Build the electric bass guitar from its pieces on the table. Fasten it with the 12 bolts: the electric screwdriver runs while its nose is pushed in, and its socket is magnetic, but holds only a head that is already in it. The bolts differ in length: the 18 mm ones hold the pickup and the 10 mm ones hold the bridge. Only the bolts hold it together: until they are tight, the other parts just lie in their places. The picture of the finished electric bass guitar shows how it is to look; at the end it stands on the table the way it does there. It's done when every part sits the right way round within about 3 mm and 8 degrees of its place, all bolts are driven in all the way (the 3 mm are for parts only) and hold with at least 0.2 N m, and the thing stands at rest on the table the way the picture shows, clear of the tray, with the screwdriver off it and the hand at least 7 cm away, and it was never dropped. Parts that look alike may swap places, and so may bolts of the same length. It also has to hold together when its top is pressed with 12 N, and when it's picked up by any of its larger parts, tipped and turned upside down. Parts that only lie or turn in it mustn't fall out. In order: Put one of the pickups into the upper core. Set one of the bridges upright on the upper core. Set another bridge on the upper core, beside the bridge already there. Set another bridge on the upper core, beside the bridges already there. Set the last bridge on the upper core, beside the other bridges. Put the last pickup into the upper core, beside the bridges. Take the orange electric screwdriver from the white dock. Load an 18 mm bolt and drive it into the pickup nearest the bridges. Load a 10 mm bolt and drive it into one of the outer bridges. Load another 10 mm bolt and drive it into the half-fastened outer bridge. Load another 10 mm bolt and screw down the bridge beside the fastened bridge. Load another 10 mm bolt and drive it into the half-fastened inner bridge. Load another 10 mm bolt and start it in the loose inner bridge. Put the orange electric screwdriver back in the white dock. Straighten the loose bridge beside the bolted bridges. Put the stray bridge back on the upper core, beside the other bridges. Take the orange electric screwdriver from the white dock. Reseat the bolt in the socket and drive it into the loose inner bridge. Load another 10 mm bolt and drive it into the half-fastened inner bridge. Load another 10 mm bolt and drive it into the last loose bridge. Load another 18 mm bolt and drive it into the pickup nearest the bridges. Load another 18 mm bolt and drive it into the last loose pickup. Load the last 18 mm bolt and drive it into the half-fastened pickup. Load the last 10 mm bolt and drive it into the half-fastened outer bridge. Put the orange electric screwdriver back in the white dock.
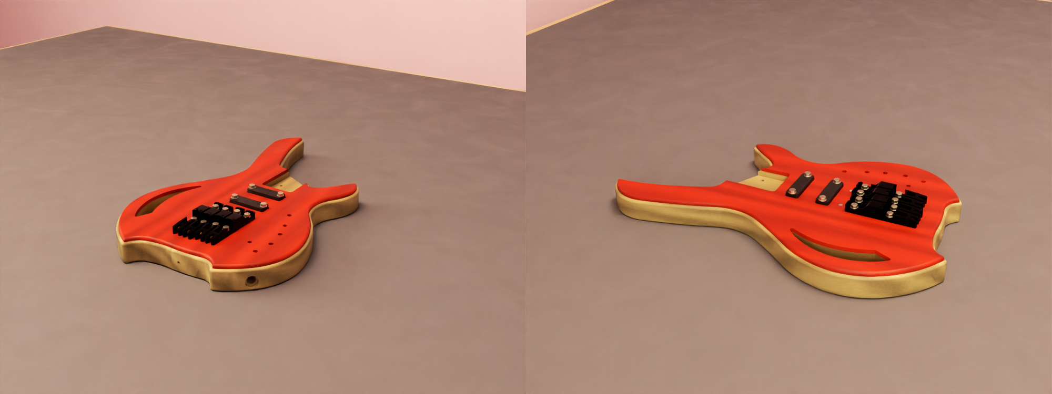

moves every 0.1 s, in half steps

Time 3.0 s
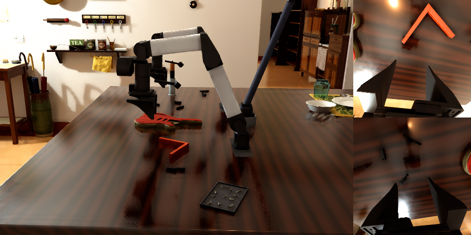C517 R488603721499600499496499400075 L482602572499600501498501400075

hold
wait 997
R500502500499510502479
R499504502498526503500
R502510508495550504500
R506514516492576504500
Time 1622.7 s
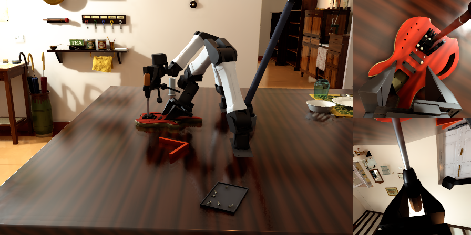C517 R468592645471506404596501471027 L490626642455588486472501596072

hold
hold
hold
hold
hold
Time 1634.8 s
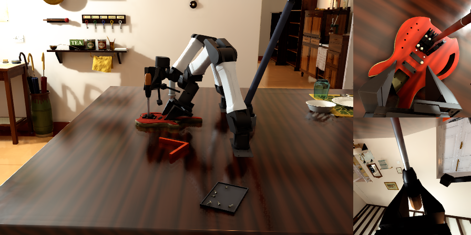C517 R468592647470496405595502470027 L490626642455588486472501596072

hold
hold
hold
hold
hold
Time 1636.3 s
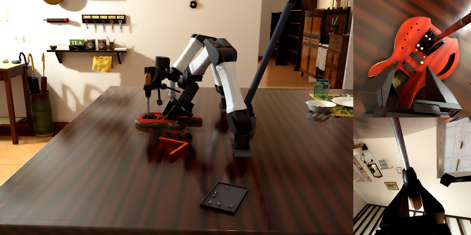C517 R468591647470496405595502470027 L490626642455588486472501596072

hold
hold
hold
hold
hold
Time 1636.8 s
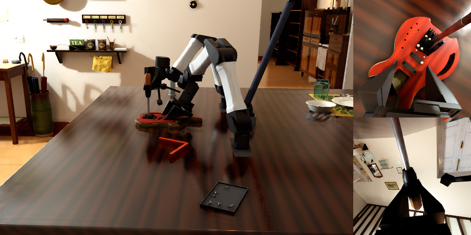C517 R468591647470495405595501470027 L490626642455588486472501596072

hold
hold
hold
hold
hold
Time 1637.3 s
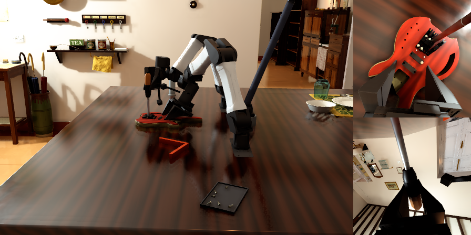C517 R468591647470495405595501470027 L490626642455588486472501596072

hold
hold
hold
hold
hold
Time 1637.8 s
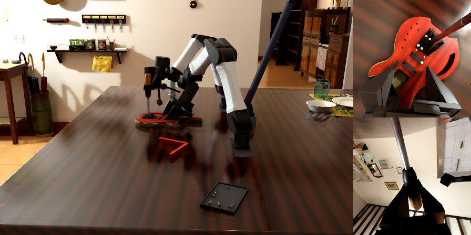C517 R468591647470495405595502470027 L490626642455588486472501596072

hold
hold
hold
hold
hold
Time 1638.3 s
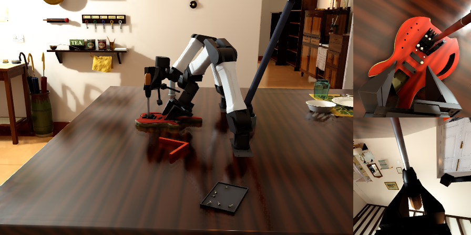C517 R468591647470495405595502470027 L490626642455588486472501596072

hold
hold
hold
hold
hold
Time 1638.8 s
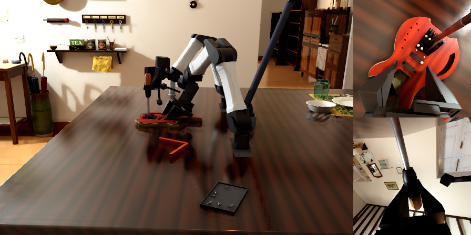C517 R468591647470495405595502470027 L490626642455588486472501596072

hold
hold
hold
hold
hold
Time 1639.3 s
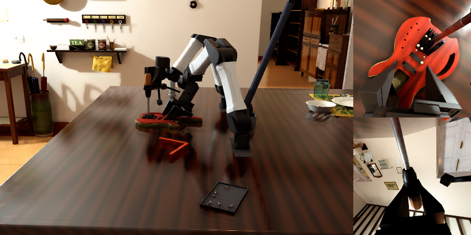C517 R468591647470495405595502470027 L490626642455588486472501596072

hold
hold
hold
hold
hold
